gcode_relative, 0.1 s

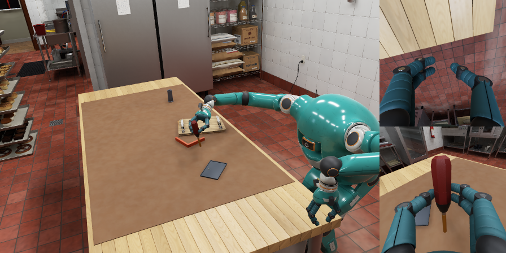R 647 -285 945, 64 69 -34, 73 -69 -1, 24, tips 0 -21 145, 12 21 146, -12 20 147. L 411 398 832, 0 0 -100, -96 27 0, 29, tips 0 24 145, 12 -22 146, -12 -23 146. Base. Camera 1092 1041 1669, -26 -85 -45, -94 33 -7

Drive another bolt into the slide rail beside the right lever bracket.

T1 G91 G1 X-7.3 Y-12.4 Z2.3 A2.0 B-2.1 C1.2 S9.6
